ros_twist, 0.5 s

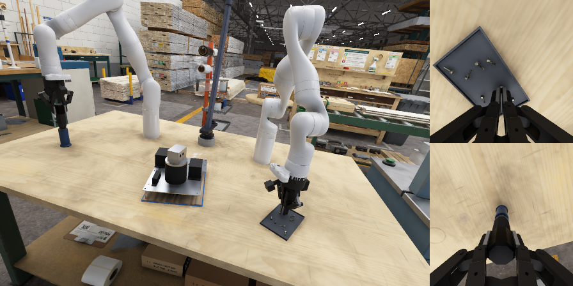R 378 -612 188, -1 0 -100, 94 -34 -1, 34. L 460 441 30, 0 0 -100, -86 -50 0, 2. Camera 1110 328 501, -89 -22 -39, -28 95 10

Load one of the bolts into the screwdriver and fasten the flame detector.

right_twist: {linear: {x: 0.001, y: 0.008, z: 0.180}, angular: {x: 0.00, y: 0.00, z: 0.00}}
right_gripper: {position: 0.024}
left_twist: {linear: {x: 0.005, y: -0.055, z: 0.049}, angular: {x: -0.36, y: -0.03, z: -0.22}}
left_gripper: {position: 0.000}
